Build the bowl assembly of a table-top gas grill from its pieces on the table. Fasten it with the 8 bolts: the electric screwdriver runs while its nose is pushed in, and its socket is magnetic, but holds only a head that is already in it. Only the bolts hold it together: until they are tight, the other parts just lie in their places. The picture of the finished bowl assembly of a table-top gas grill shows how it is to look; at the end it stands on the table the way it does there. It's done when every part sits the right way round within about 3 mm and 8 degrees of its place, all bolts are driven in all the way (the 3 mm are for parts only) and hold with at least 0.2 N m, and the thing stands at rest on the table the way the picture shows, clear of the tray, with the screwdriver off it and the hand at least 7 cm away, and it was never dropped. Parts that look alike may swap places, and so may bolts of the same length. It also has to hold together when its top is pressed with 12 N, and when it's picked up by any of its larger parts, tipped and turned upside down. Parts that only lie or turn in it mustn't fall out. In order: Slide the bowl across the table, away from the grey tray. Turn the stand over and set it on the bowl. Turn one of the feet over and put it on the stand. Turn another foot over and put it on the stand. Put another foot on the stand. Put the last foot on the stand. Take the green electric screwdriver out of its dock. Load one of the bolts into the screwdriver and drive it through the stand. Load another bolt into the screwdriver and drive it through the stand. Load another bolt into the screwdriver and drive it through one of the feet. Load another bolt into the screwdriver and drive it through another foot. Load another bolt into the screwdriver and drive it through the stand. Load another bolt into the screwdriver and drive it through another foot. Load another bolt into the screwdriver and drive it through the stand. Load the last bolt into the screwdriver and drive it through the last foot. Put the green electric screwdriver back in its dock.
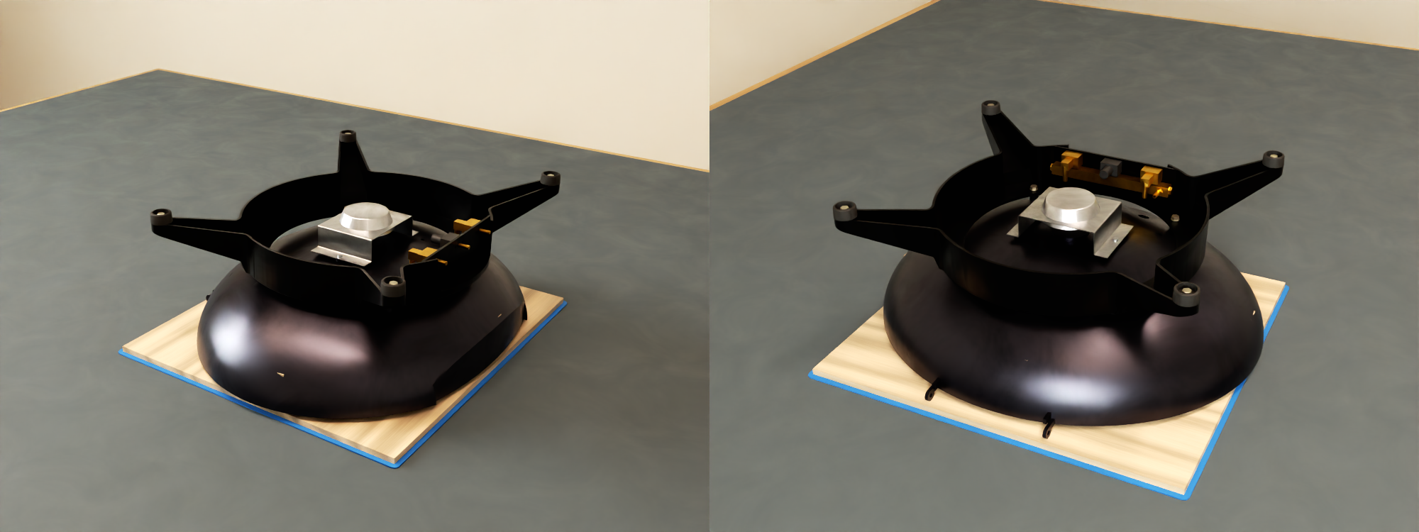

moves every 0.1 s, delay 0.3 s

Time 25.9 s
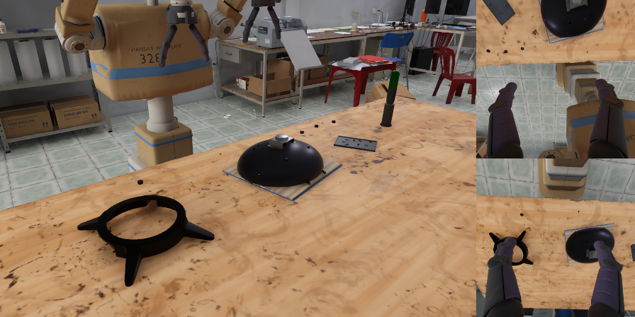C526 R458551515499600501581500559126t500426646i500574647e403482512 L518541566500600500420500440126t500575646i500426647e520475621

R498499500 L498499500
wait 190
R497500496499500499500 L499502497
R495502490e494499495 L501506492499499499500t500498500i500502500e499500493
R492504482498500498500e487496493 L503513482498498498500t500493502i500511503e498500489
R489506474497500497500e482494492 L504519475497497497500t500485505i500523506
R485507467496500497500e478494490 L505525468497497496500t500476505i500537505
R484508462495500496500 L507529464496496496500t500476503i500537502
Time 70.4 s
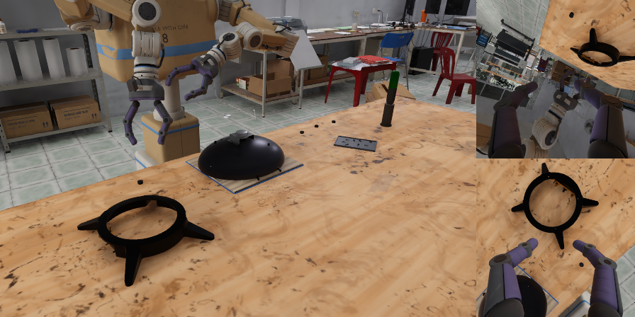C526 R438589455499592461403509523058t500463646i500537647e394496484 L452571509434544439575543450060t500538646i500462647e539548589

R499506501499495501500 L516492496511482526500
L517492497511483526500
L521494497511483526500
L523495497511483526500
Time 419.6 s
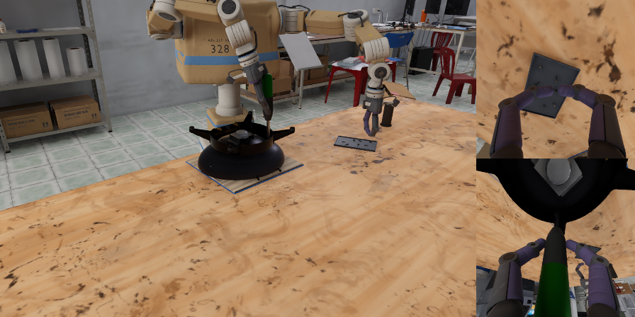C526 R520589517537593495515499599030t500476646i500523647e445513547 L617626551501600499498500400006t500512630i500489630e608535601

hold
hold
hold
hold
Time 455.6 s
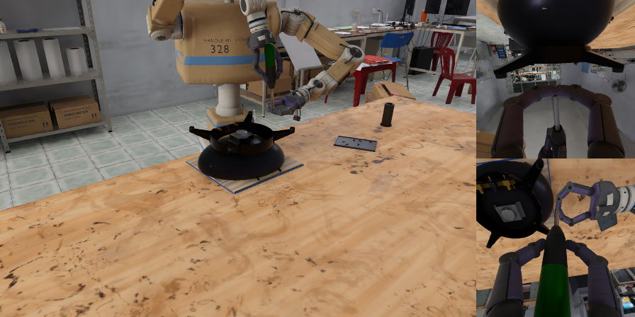C526 R524570542526594480586487549026t500478646i500521646e452498559 L527602545426517435566501425000t500507630i500494630e615572629

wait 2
R498497501
R498495501
R498492501
R497489500
R497488500
R497489500
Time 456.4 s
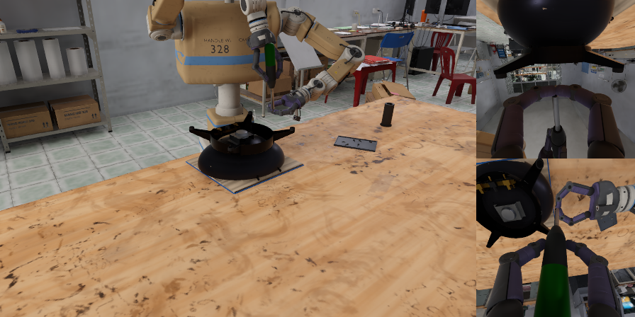C526 R524570542526594480586487549026t500478646i500521646e452497559 L527602545426517435566501425000t500507630i500494630e615572629

R497491501
R498494501
hold
hold
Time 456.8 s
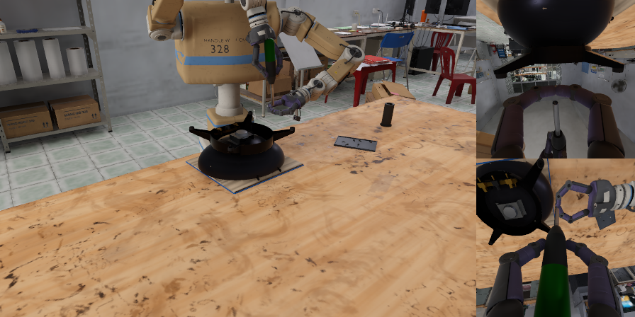C526 R524566542526594480586487549026t500478646i500521646e452496560 L527602545426517435566501425000t500507630i500494630e615572629

hold
hold
R498493501
R497486500e499491506 Lt500492494
R497484499
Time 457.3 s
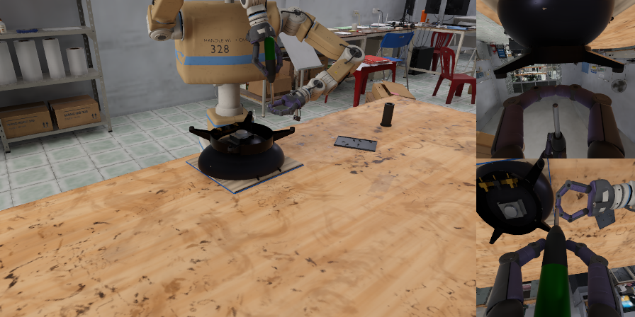C526 R524565542526594480586487549026t500478646i500521646e452495560 L527602545426517435566501425000t500507630i500494630e615572629

R497490500
hold
L499499500
hold
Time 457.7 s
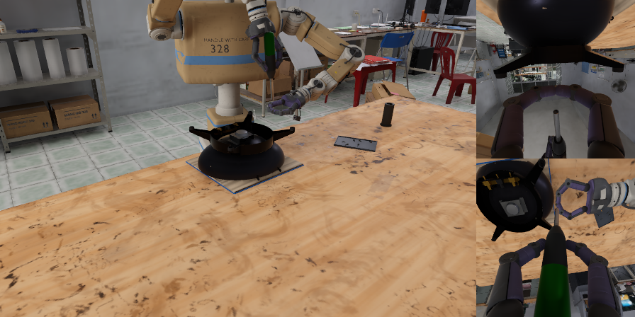C526 R524561541526594479586487549026t500478646i500521646e451492562 L527602545426517435566501425000t500507630i500494630e615572629

Li500509495
Ri500461479
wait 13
R498499501
R499504500
R500510499
R500512500e503506497
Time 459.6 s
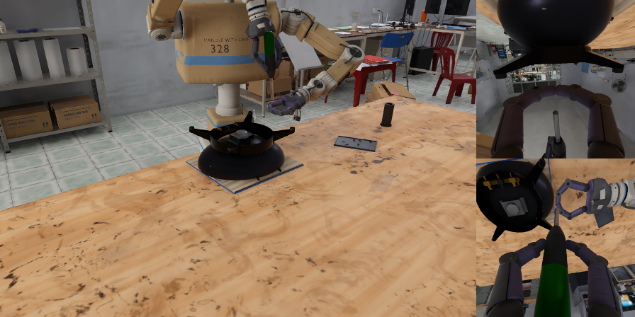C526 R523561541526594480586487549026t500478646i500521646e451492562 L527602545426517435566501425000t500507630i500494630e615572629

R500511501
R499508502
R499506502
R498505501
